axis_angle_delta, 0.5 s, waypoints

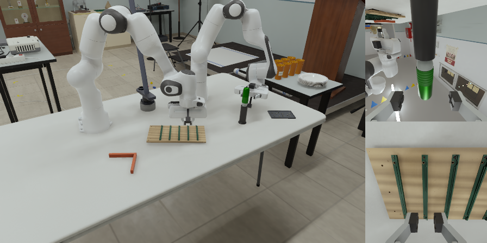R 411 33 77, 2 0 -100, -56 -83 -1, 22. L 445 440 145, 50 -87 0, 87 50 0, 64. Camera 1429 -676 786, -73 48 -49, 55 83 0

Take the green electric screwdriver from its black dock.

right position: 0.0 0.0 0.0
left position: 1.7 -3.3 -0.1
